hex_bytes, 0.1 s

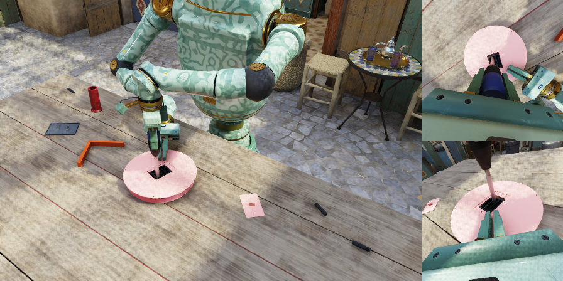R -156 786 967, 2 37 -93, -100 0 -2, 6. L -163 665 891, -1 100 -1, -16 1 99, 37. Base. Camera 836, 1 60 80, 100 -1 0

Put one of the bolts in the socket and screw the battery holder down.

800800800800800800EDB80080081A800800800C0F800800800
